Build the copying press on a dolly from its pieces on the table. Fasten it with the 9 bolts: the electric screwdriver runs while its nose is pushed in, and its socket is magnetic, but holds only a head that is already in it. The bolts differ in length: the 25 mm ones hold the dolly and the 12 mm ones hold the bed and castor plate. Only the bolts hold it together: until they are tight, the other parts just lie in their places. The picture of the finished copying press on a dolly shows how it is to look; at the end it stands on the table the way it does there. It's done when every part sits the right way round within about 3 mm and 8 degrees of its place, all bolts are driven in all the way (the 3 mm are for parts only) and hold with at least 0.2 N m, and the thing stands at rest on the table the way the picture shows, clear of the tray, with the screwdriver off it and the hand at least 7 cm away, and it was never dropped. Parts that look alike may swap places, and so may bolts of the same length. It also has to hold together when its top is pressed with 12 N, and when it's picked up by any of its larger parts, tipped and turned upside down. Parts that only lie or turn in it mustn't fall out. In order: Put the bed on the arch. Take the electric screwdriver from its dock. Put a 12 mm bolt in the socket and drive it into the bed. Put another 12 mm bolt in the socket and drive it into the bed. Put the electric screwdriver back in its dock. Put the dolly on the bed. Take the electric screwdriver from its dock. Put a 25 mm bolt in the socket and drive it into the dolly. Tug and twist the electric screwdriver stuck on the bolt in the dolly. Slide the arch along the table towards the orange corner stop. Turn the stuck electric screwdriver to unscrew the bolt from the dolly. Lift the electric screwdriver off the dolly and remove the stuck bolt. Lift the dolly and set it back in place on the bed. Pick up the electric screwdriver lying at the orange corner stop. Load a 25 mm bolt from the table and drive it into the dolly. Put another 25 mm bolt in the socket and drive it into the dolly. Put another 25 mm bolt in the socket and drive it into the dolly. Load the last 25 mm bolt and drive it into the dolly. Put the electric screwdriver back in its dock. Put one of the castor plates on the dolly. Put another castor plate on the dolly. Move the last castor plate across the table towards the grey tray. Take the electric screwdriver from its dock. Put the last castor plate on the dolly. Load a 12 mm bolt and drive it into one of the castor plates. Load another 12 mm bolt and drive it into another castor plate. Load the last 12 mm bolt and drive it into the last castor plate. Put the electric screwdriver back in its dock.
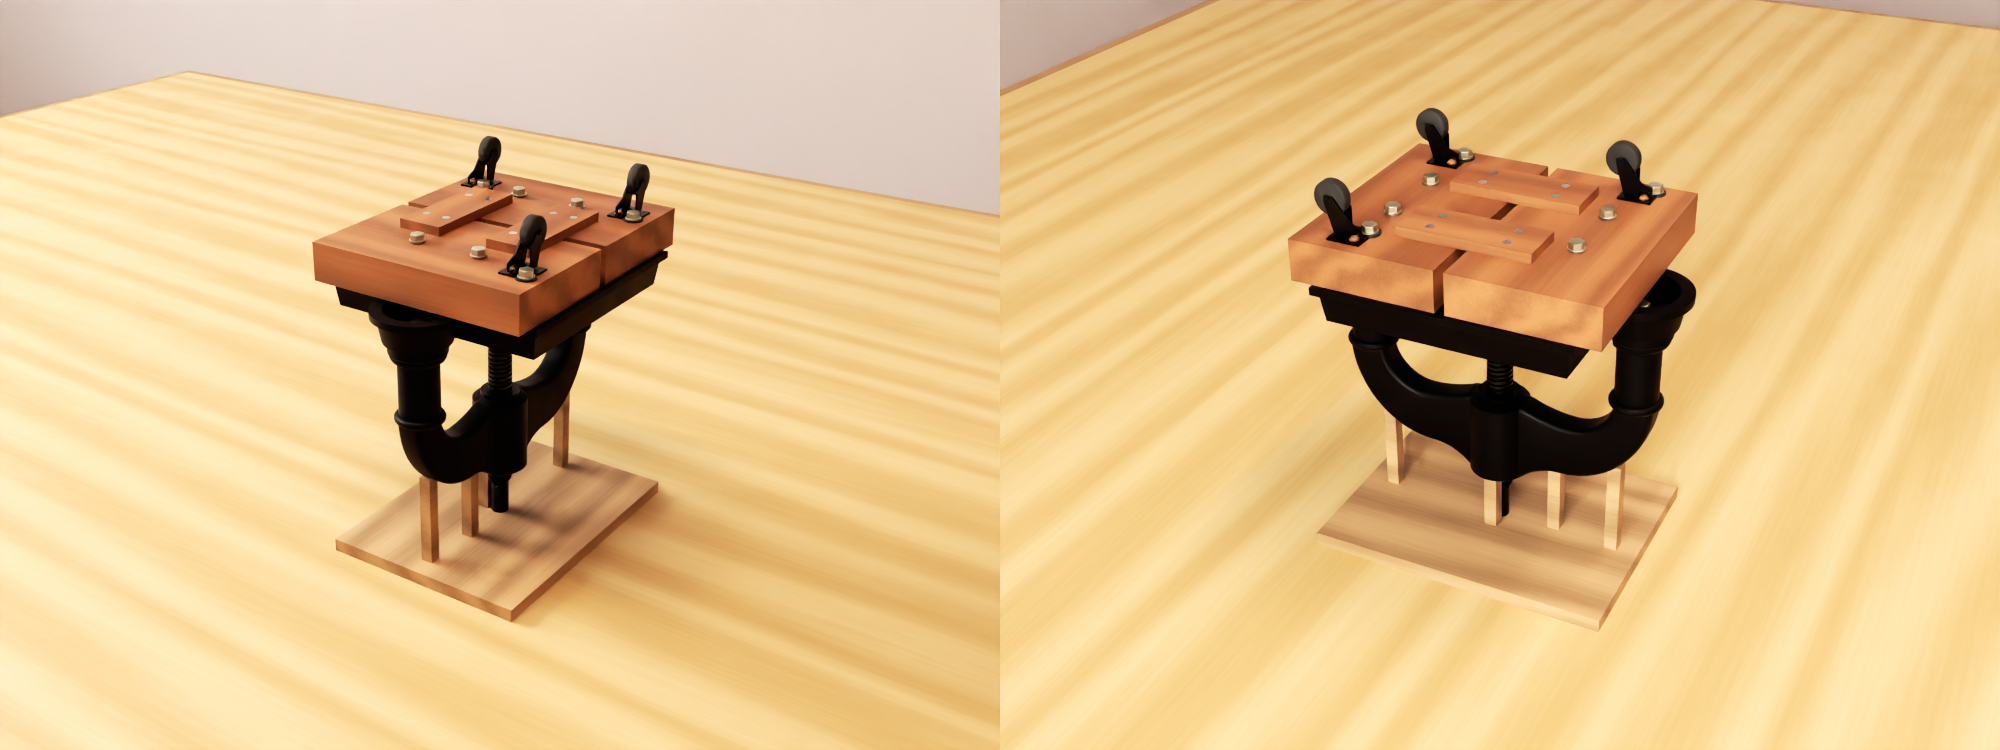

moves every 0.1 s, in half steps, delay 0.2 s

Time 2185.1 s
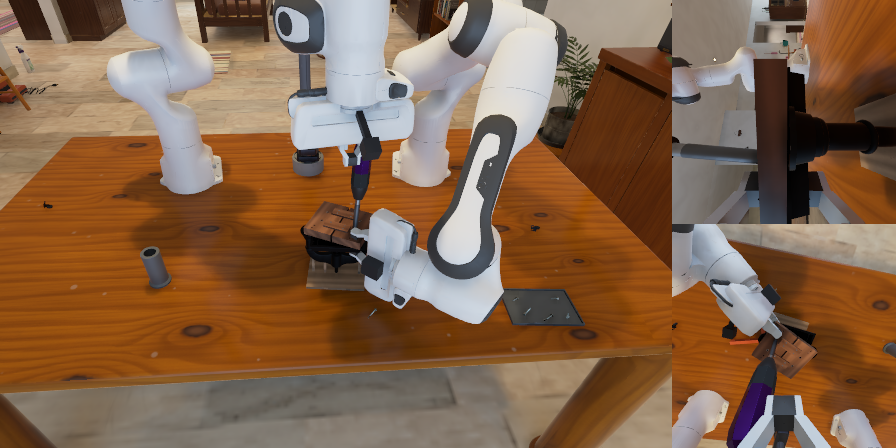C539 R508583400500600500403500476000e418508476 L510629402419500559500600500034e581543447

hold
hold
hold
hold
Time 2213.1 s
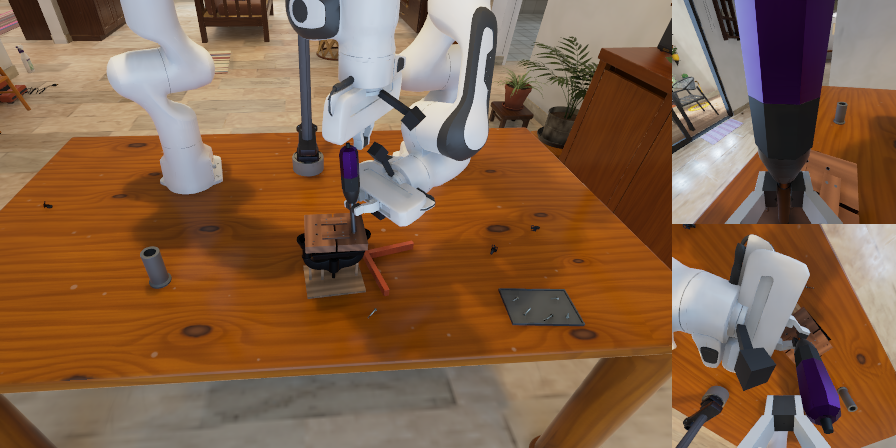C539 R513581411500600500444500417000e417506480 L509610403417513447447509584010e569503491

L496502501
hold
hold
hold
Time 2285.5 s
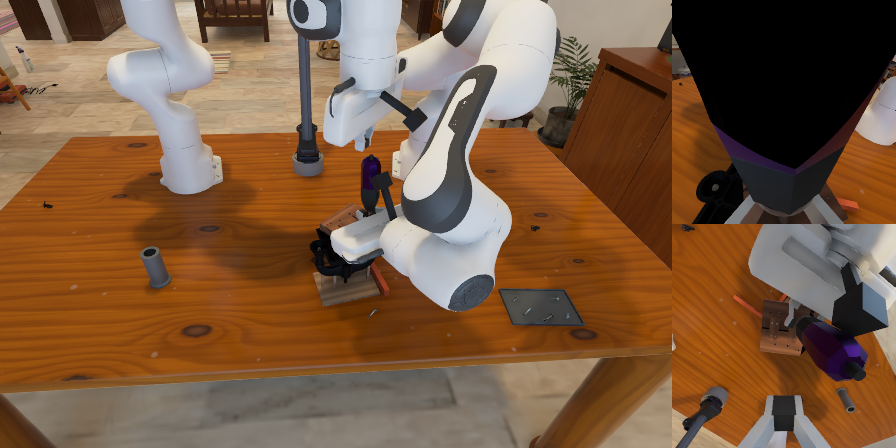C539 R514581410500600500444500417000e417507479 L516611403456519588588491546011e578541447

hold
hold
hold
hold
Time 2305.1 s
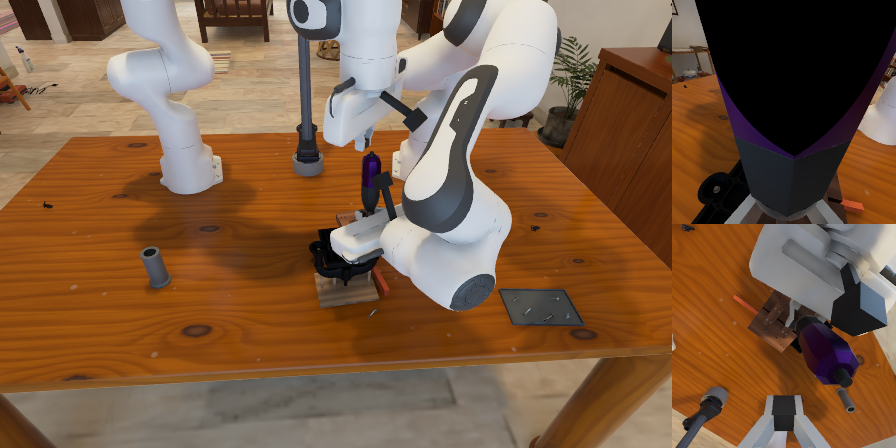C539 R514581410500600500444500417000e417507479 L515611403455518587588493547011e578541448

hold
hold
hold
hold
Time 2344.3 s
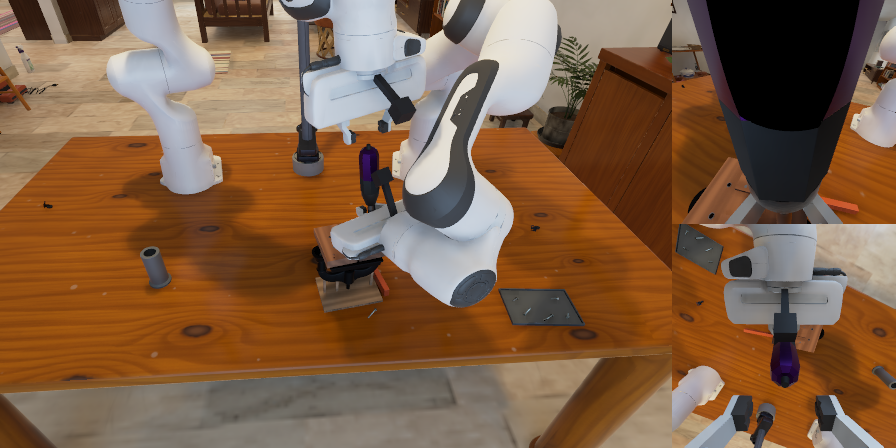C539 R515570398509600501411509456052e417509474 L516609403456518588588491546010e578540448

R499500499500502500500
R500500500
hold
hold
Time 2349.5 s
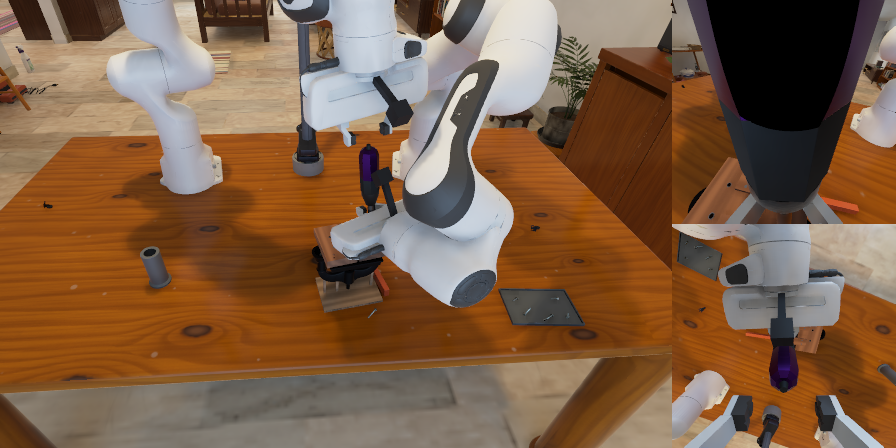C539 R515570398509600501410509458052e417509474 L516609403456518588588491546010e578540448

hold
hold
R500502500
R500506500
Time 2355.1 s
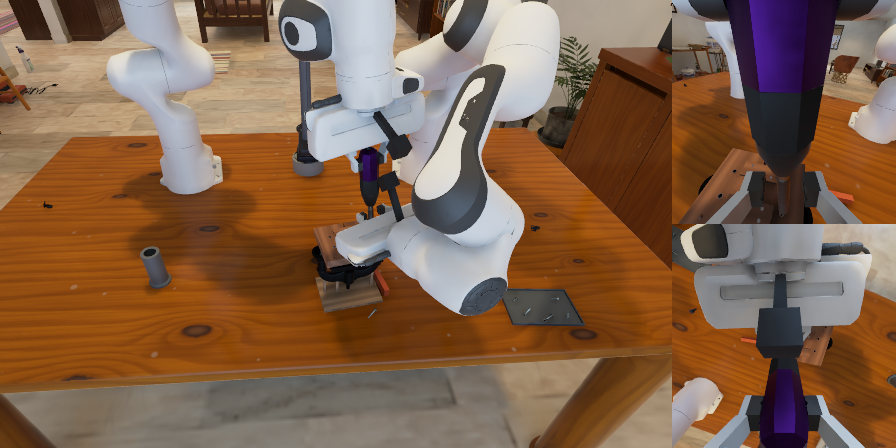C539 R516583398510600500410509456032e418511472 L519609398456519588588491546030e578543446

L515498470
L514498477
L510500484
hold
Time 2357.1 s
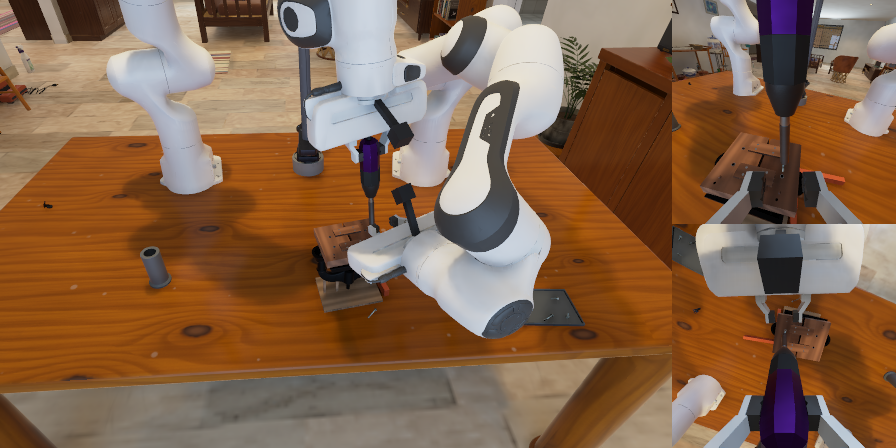C539 R516577398510600500410509456032e418510473 L523608390456519588588491546030e578552442

hold
hold
hold
hold
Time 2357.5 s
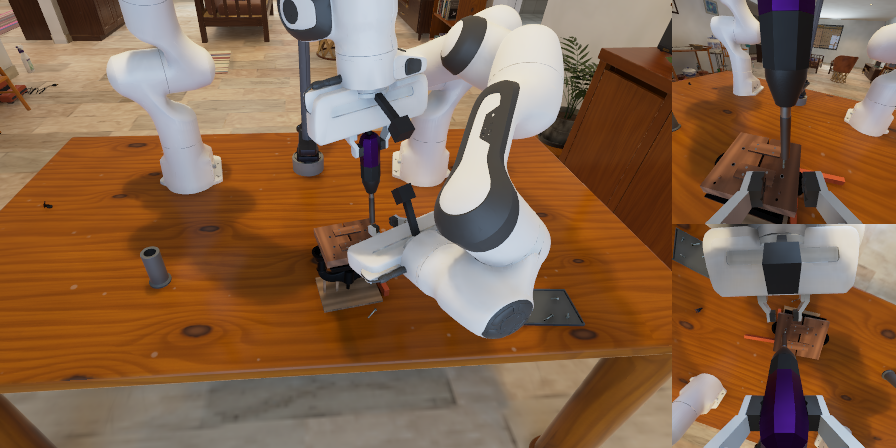C539 R516576398510600500410509456032e418510473 L523608390456519588588491546030e578552442

hold
hold
hold
hold
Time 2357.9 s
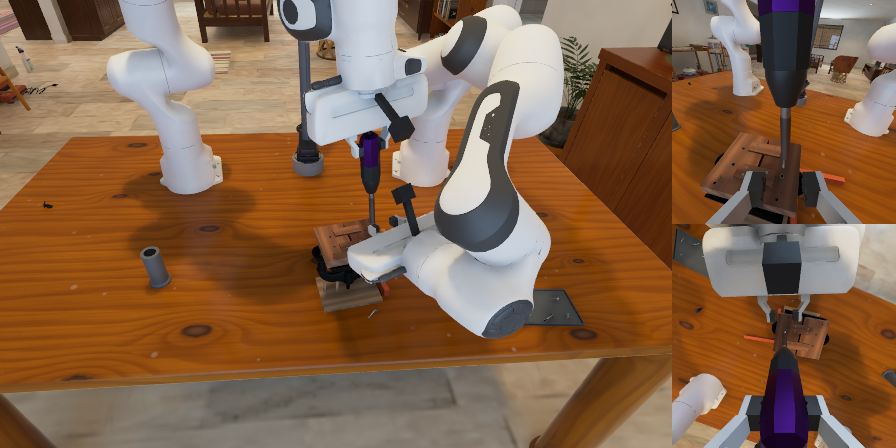C539 R516576398510600500410509456032e418510473 L523608390456519588588491546030e578552442

hold
hold
hold
hold
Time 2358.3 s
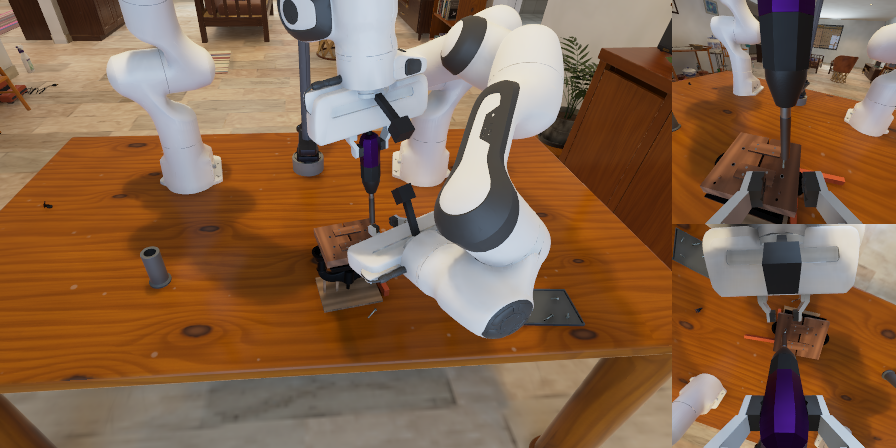C539 R516576398510600500410509456032e418510473 L523608390456519588588491546030e578552442

hold
hold
hold
hold
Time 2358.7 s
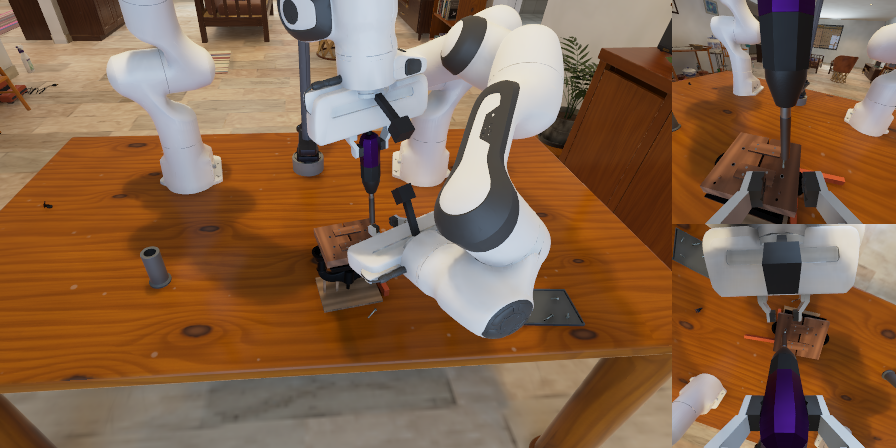C539 R516576398510600500410509456032e418510473 L523608390456519588588491546030e578552442

hold
hold
hold
hold
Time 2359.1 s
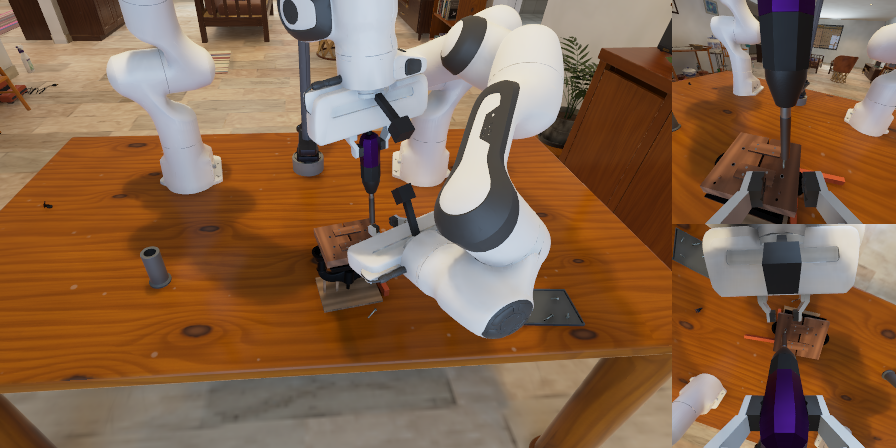C539 R516576398510600500410509456032e418510473 L523608390456519588588491546030e578552442

hold
hold
hold
hold
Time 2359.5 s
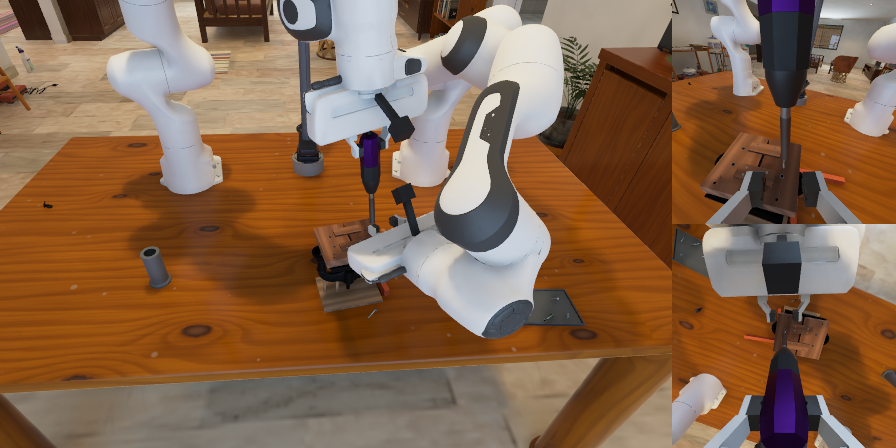C539 R516576398510600500410509456032e418510473 L523608390456519588588491546030e578552442

hold
hold
hold
hold
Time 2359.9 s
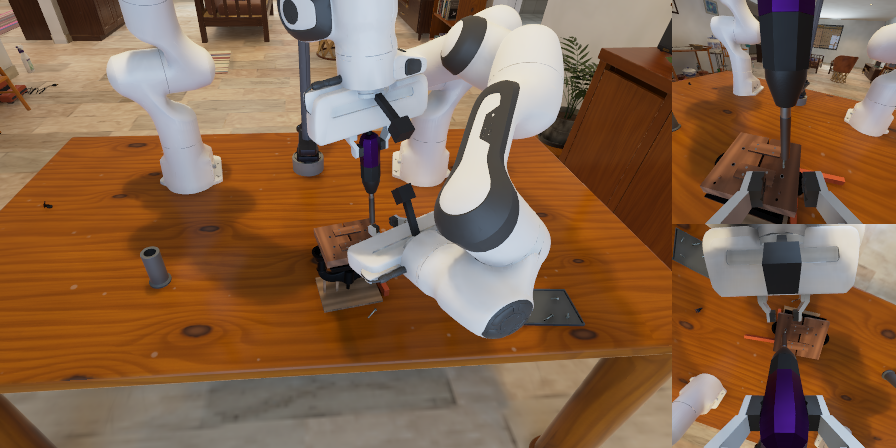C539 R516576398510600500410509456032e418510473 L523608390456519588588491546030e578552442

hold
hold
hold
hold
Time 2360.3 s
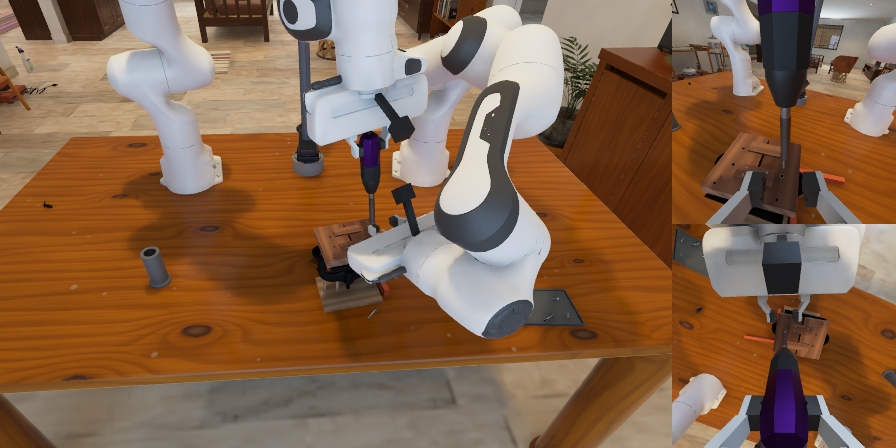C539 R516576398510600500410509456032e418510473 L523608390456519588588491546030e578552442

hold
hold
hold
hold
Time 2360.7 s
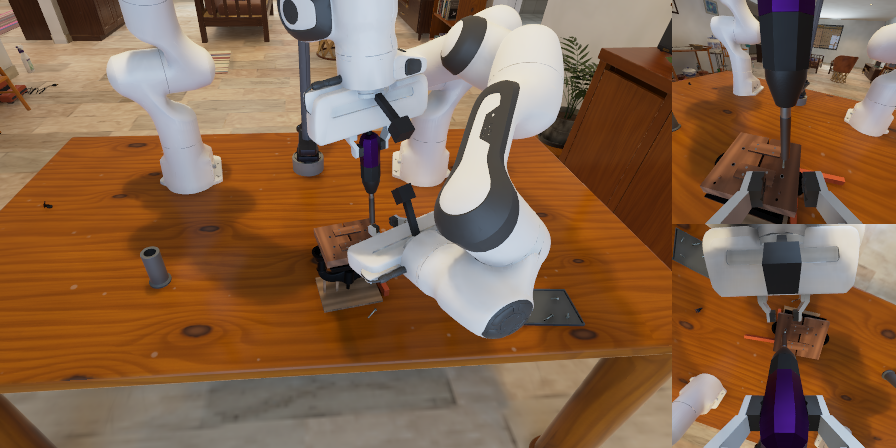C539 R516576398510600500410509456032e418510473 L523608390456519588588491546030e578552442

hold
hold
hold
hold
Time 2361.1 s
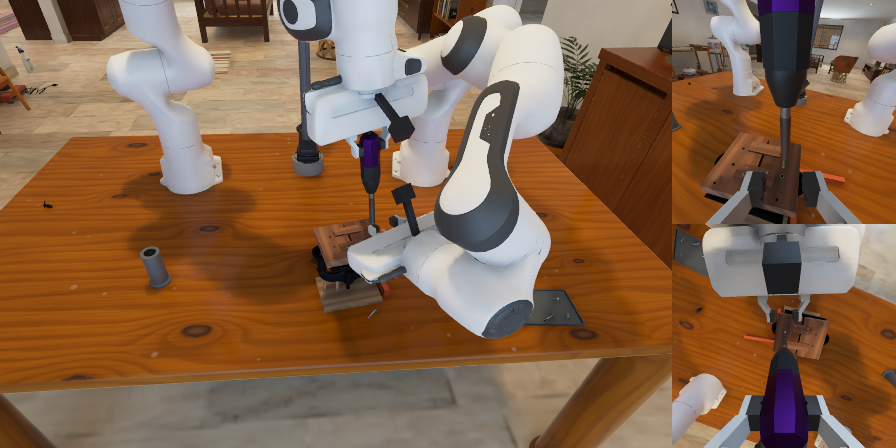C539 R516576398510600500410509456032e418510473 L523608390456519588588491546030e578552442

hold
hold
hold
hold
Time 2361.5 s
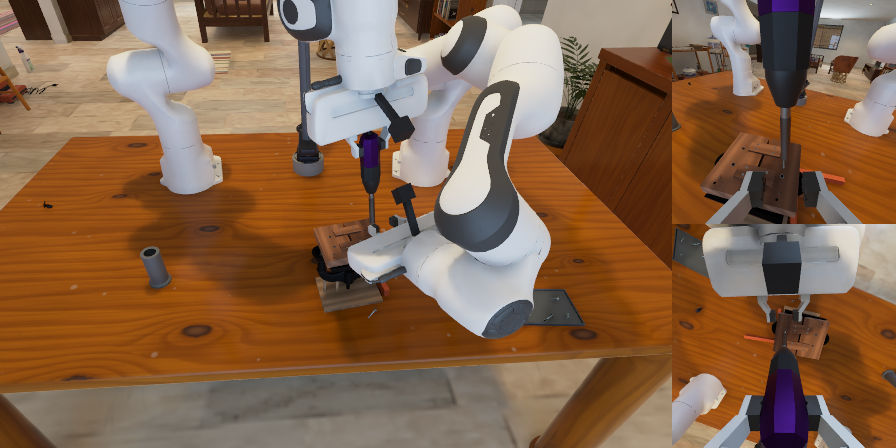C539 R516576398510600500410509456032e418510473 L523608390456519588588491546030e578552442

hold
hold
hold
hold
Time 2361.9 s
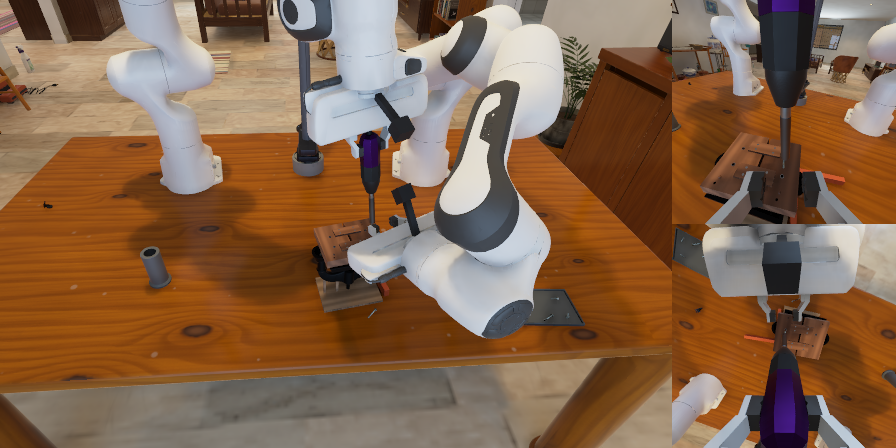C539 R516576398510600500410509456032e418510473 L523608390456519588588491546030e578552442

hold
hold
hold
hold
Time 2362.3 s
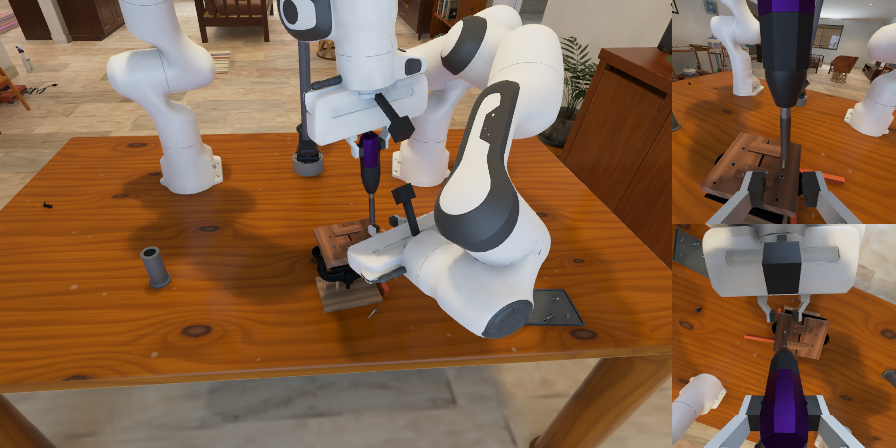C539 R516576398510600500410509456032e418510473 L523608390456519588588491546030e578552442

hold
hold
hold
hold
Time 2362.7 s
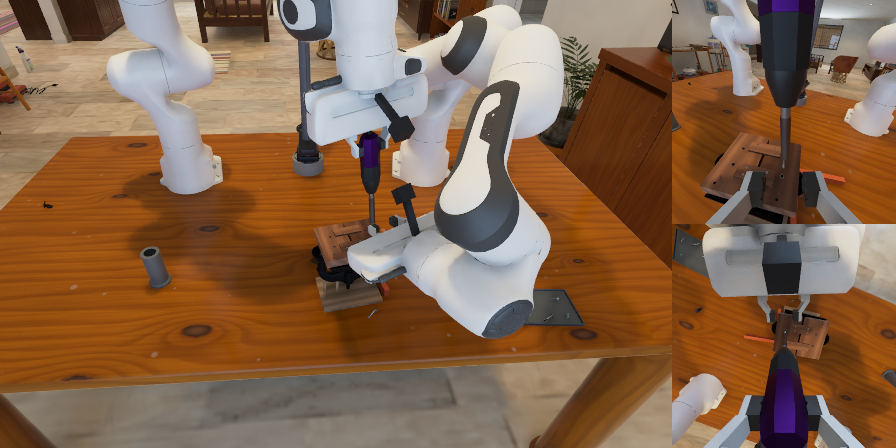C539 R516576398510600500410509456032e418510473 L523608390456519588588491546030e578552442

hold
hold
hold
hold
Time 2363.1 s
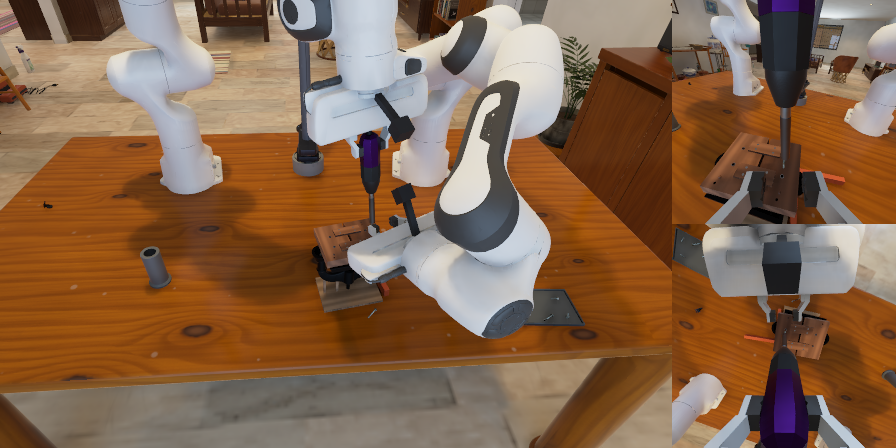C539 R516576398510600500410509456032e418510473 L523608390456519588588491546030e578552442

hold
hold
hold
hold
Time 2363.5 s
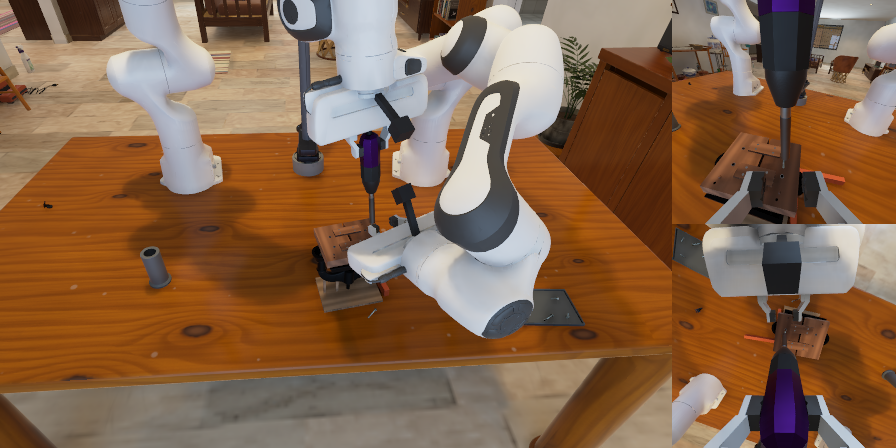C539 R516576398510600500410509456032e418510473 L523608390456519588588491546030e578552442

hold
hold
hold
hold
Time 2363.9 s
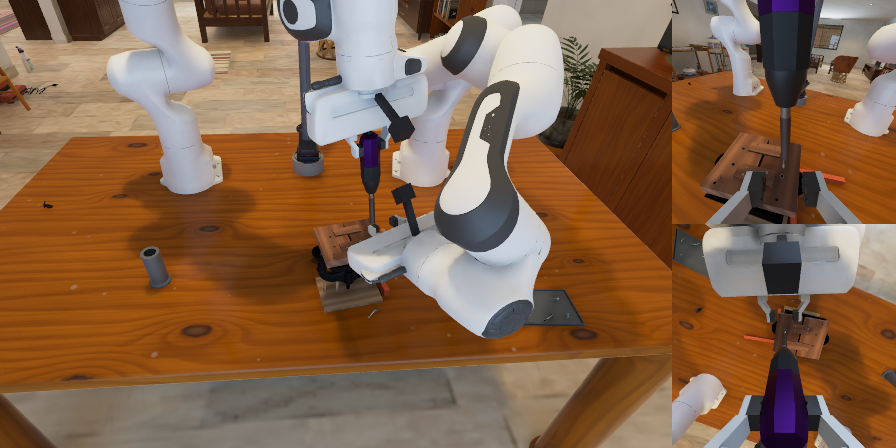C539 R516576398510600500410509456032e418510473 L523608390456519588588491546030e578552442

hold
hold
hold
hold
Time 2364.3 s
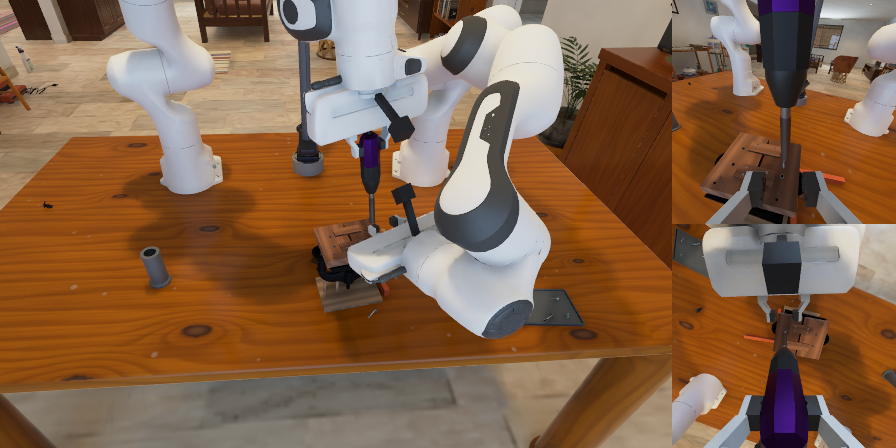C539 R516576398510600500410509456032e418510473 L523608390456519588588491546030e578552442

hold
hold
hold
hold
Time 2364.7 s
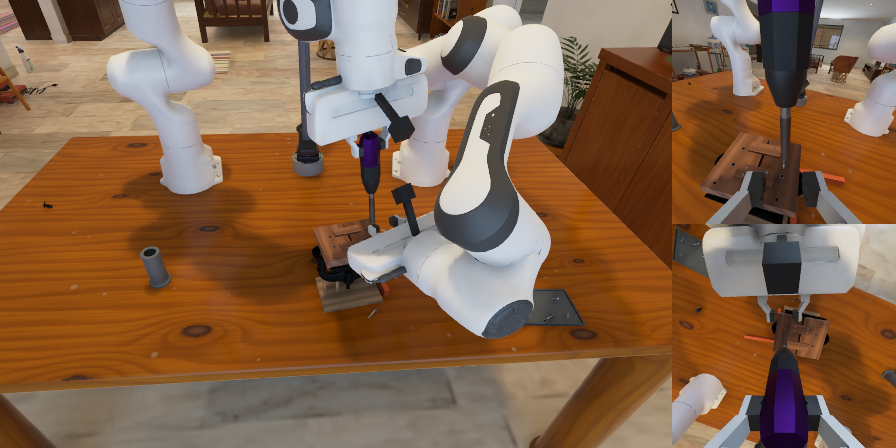C539 R516576398510600500410509456032e418510473 L523608390456519588588491546030e578552442

hold
hold
hold
hold
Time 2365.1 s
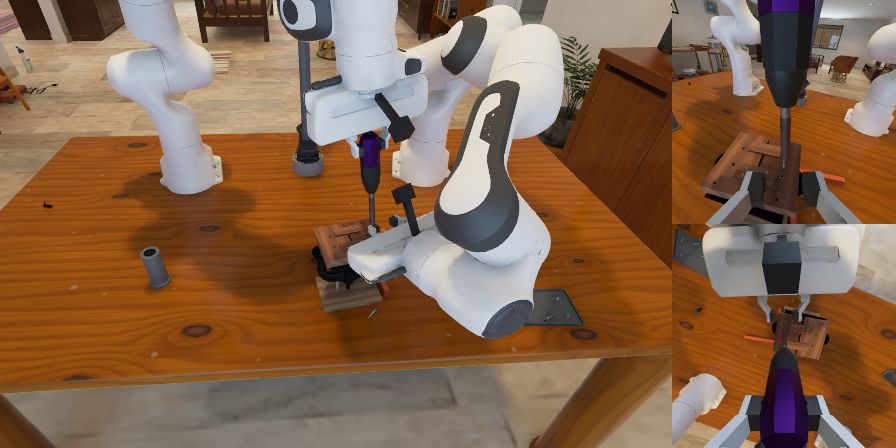C539 R516576398510600500410509456032e418510473 L523608390456519588588491546030e578552442

hold
hold
hold
hold
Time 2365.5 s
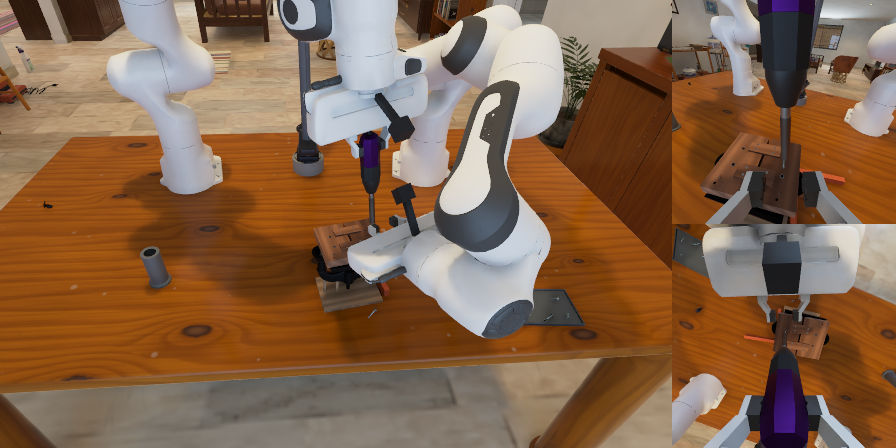C539 R516576398510600500410509456032e418510473 L523608390456519588588491546030e578552442

hold
hold
hold
hold
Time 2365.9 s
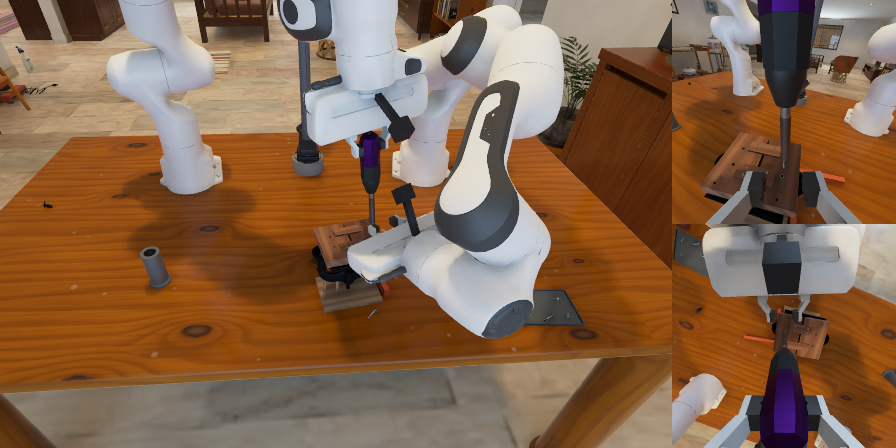C539 R516576398510600500410509456032e418510473 L523608390456519588588491546030e578552442

hold
hold
hold
hold
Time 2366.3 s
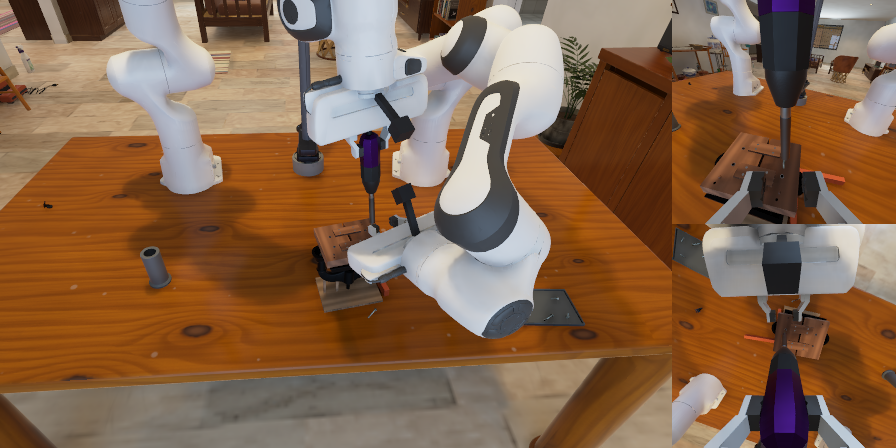C539 R516576398510600500410509456032e418510473 L523608390456519588588491546030e578552442

hold
hold
hold
hold
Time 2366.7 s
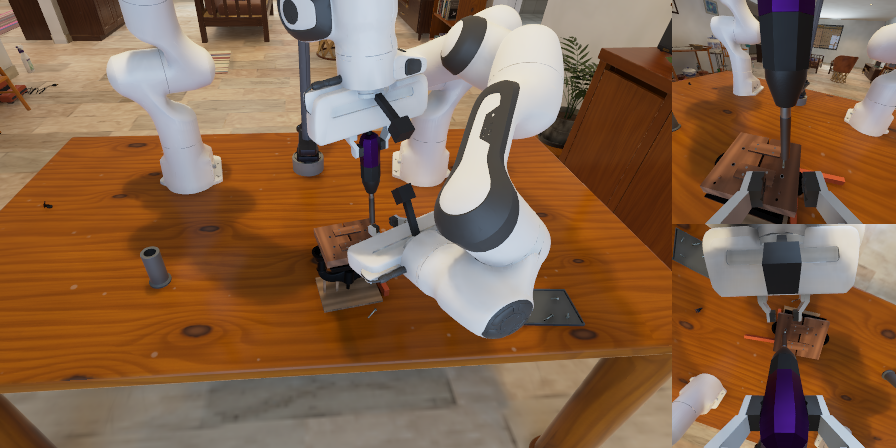C539 R516576398510600500410509456032e418510473 L523608390456519588588491546030e578552442

hold
hold
hold
hold
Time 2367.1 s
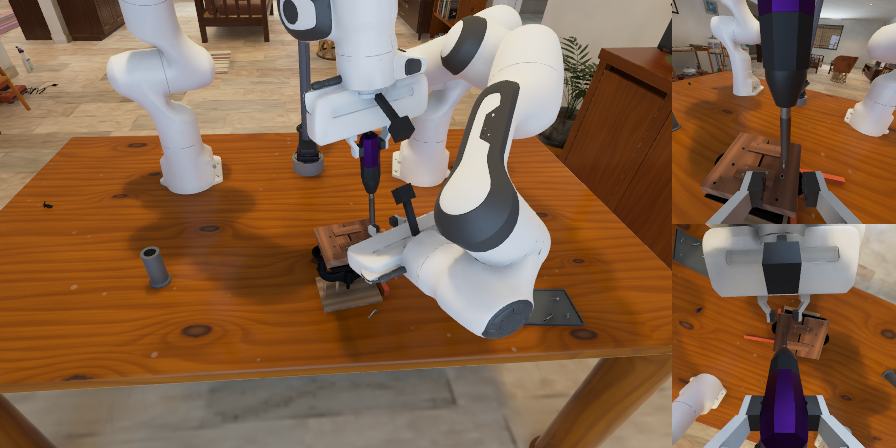C539 R516576398510600500410509456032e418510473 L523608390456519588588491546030e578552442

L504500501500498500500
L510500501500496503491
L524504501501492504500
L534510503503488506500
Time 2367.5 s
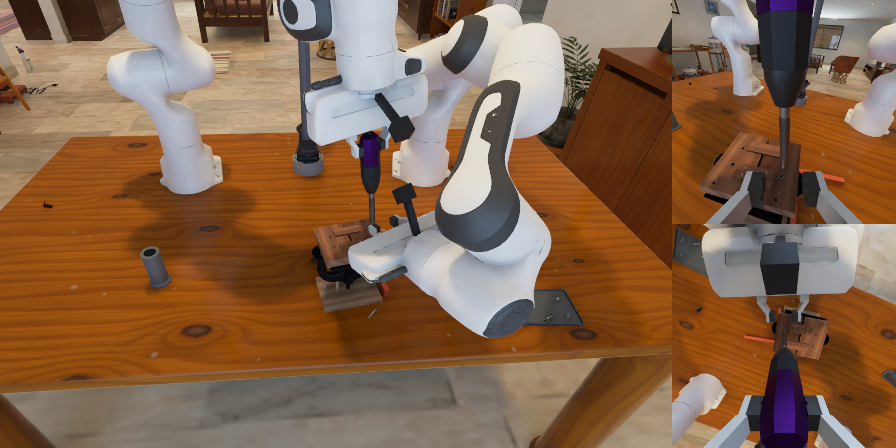C539 R516576398510600500410509456032e418510473 L524608390455518587588492547030e579552443

L550514507504484507492
L562514508506482508500
L574516508504478510500
L576522511506476511500
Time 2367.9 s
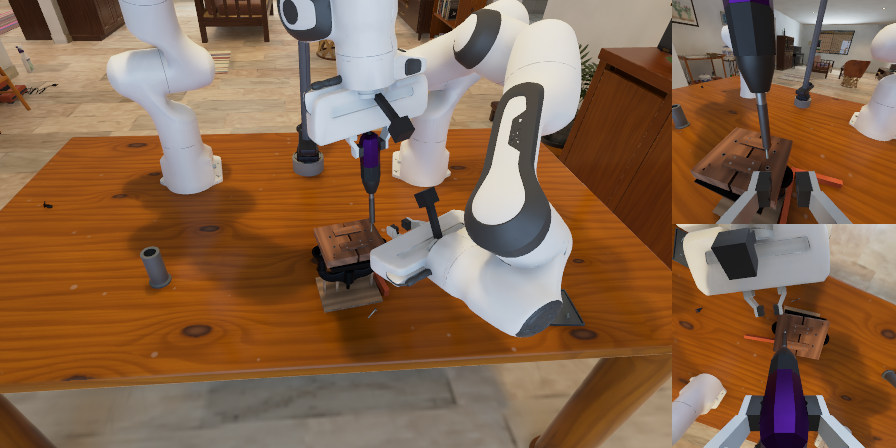C539 R516576398510600500410509456032e418510473 L532610391446514583584494555020e584549444

L575520509506476511500
L569520509504478510500
L558514507503482508500
L545512505504486507500
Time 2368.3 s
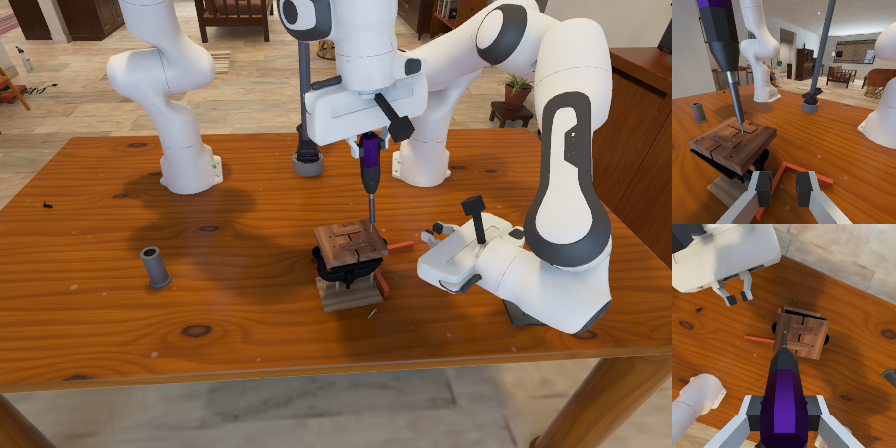C539 R516576398510600500410509456032e418510473 L550615393430505572572499570020e597546449

L531508503504492504500
L521506501503494503500
L510502501
hold
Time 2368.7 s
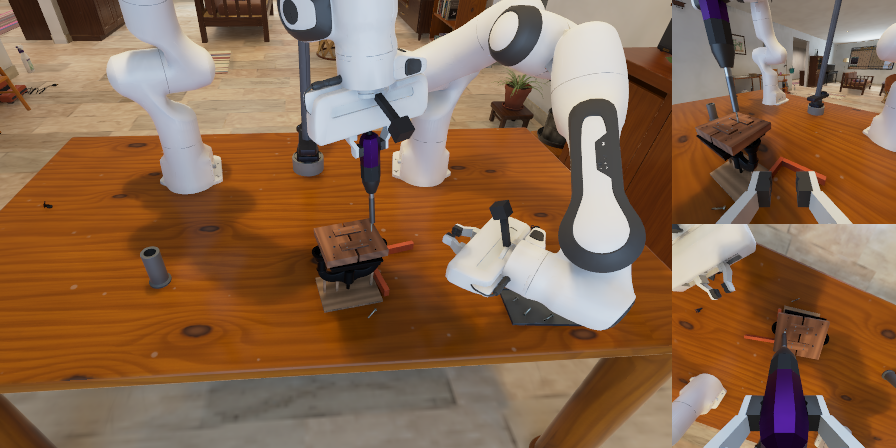C539 R516576398510600500410509456032e418510473 L557617394425500566566500575020e601547450

hold
hold
hold
hold
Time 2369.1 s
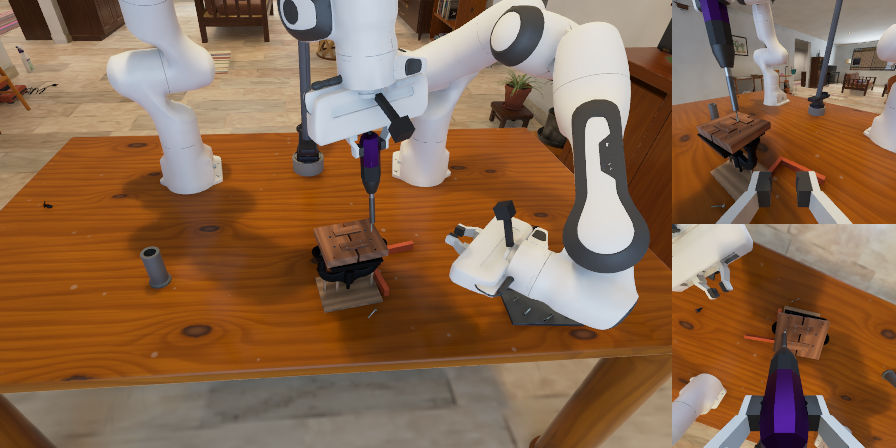C539 R516576398510600500410509456032e418510473 L558617394424500566566500576020e602547451

hold
hold
hold
hold
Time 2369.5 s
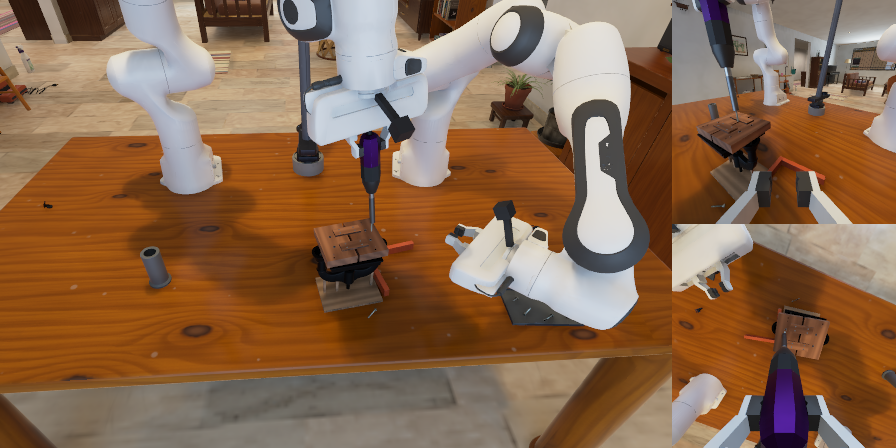C539 R516576398510600500410509456032e418510473 L558617394425500566566500575020e602547451

hold
hold
hold
hold
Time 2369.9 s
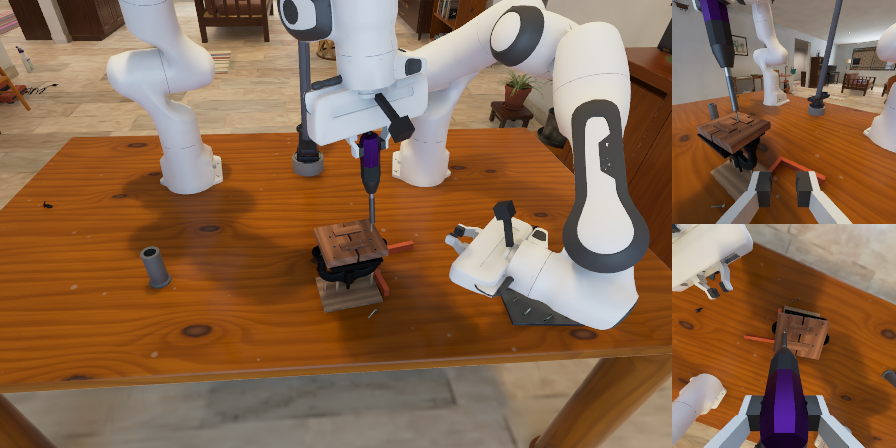C539 R516576398510600500410509456032e418510473 L558617394425500566566500575020e602547451

hold
hold
hold
hold
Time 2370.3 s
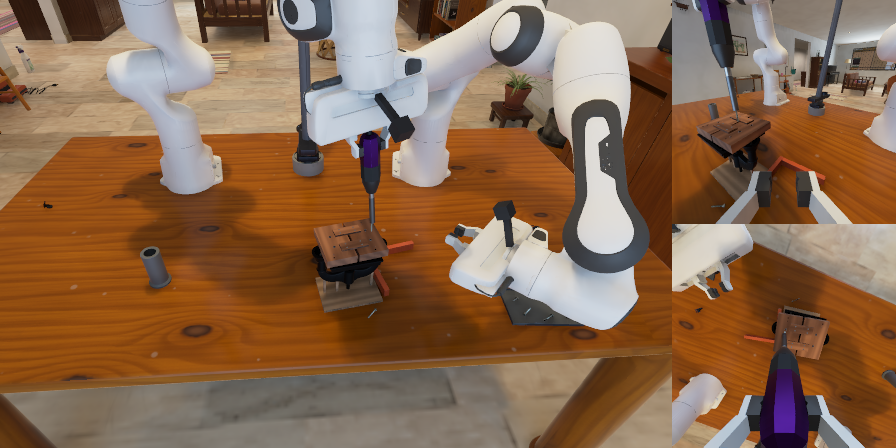C539 R516576398510600500410509456032e418510473 L558617394425500566566500575020e602547451

hold
hold
hold
hold
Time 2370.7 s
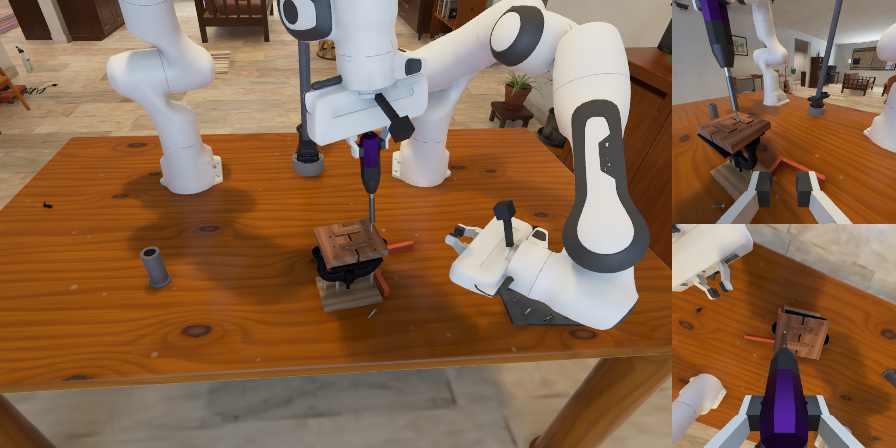C539 R516576398510600500410509456032e418510473 L558617394425500566566500575020e602547451

hold
hold
hold
hold
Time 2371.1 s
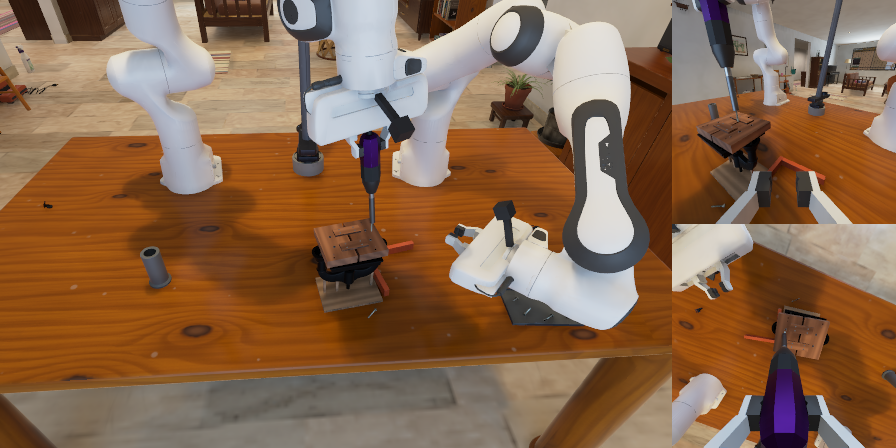C539 R516576398510600500410509456032e418510473 L558617394425500566566500575020e602547451

hold
hold
hold
hold
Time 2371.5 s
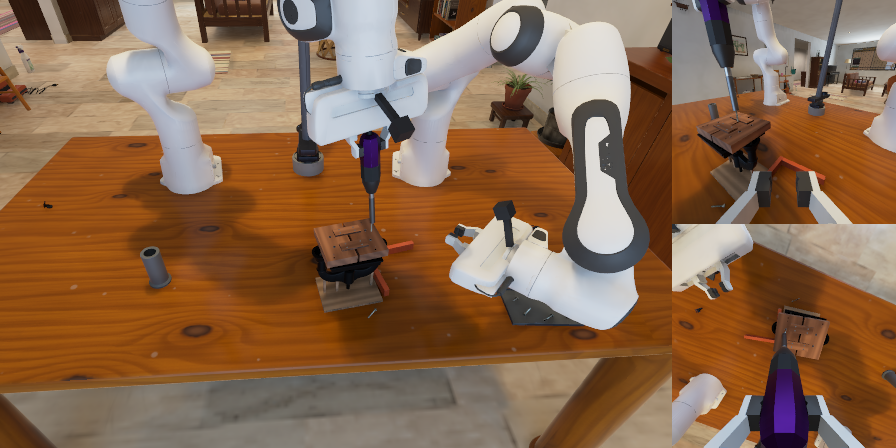C539 R516576398510600500410509456032e418510473 L558617394425500566566500575020e602547451

hold
hold
hold
hold
